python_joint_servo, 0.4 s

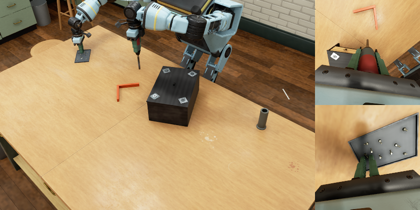R joints 122 67 -121 67 -77 66 -134, 502 -595 15, 0 0 -100, 76 64 0, 10. L joints 137 14 -87 80 -74 100 3, 524 39 304, 0 1 -100, -90 -43 0, 36. Torso joints 379. Base. Camera 1449 1183 1210, -50 -55 -67, -70 71 -6
right.servo_j([2.138, 1.175, -2.104, 1.169, -1.346, 1.145, -2.333])
right.gripper.move(0.010)
left.servo_j([2.383, 0.250, -1.519, 1.400, -1.297, 1.746, 0.050])
left.gripper.move(0.036)
torso.move(0.379)
base.move(0.000, 0.000, 0.000)

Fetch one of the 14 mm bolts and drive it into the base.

right.servo_j([2.132, 1.172, -2.104, 1.164, -1.343, 1.140, -2.336])
right.gripper.move(0.000)
left.servo_j([2.384, 0.249, -1.518, 1.397, -1.296, 1.747, 0.049])
left.gripper.move(0.001)
